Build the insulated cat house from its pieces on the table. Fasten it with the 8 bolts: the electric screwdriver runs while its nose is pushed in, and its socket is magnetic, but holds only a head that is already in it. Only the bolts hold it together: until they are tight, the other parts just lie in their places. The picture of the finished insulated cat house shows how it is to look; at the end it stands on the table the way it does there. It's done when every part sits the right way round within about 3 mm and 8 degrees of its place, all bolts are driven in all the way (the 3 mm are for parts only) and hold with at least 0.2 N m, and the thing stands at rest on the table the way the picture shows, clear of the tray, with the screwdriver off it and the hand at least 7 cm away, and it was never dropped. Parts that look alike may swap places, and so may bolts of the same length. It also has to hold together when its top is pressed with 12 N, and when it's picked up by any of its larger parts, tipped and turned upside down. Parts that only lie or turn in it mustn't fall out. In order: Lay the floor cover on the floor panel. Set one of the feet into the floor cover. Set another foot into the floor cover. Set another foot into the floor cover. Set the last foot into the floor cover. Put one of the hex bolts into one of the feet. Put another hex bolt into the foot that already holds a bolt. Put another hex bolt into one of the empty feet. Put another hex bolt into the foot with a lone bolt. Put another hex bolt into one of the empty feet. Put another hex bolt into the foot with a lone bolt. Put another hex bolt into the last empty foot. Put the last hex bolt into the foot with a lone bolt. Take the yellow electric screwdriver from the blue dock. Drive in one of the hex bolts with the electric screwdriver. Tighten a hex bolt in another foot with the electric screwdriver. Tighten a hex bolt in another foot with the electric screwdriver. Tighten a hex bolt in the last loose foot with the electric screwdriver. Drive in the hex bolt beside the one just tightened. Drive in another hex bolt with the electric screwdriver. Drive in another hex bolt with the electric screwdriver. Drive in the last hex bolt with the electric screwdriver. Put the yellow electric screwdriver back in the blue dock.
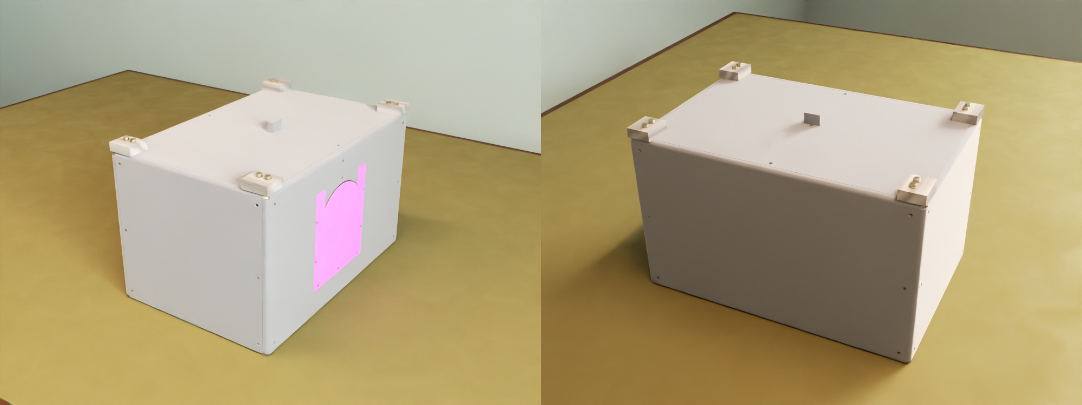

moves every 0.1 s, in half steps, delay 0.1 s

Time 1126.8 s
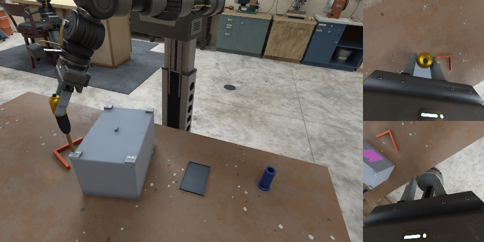C536 R357586500513597480427523564039e330511571 L420584367459587474447500585034e487524431

L501512498
hold
hold
hold
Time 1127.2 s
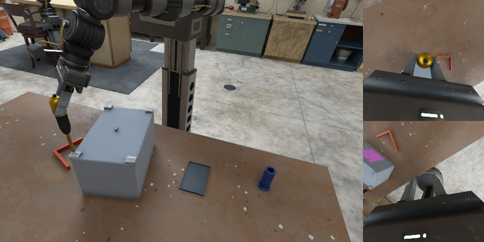C536 R358586500513597480427523564039e330511571 L420584367459587474447500585034e487524431

hold
hold
Le484504510
L500512500
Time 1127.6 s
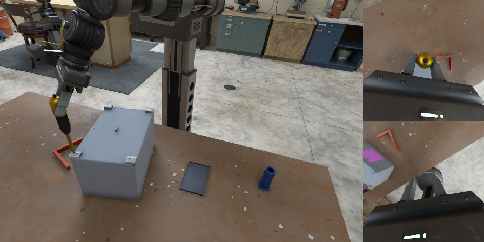C536 R357586500513597480427523564039e330511571 L420585367459587474447500585034e486524432

hold
hold
hold
L501512498
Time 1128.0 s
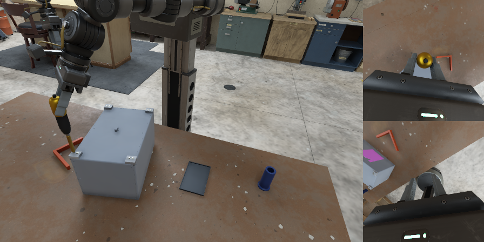C536 R358586500513597480427523564039e330511571 L420585367459587474447501585034e486524432

hold
L500514500
hold
L501512498
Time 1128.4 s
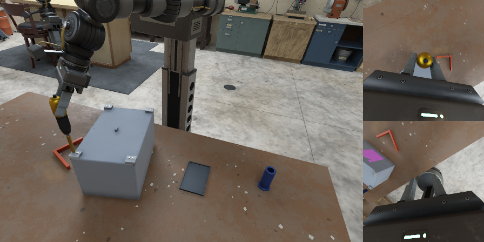C536 R357586500513597480427523564039e330511571 L420585367459587474447501585034e486524431

L501512498
hold
hold
hold
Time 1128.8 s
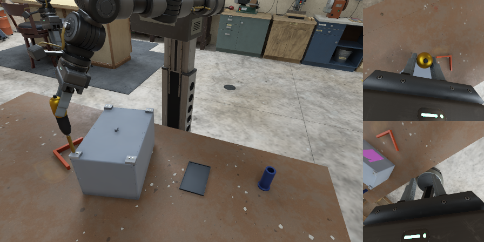C536 R358586500513597480427523564039e330511571 L420585367459587474447500585034e486524431

L500514500
hold
hold
hold
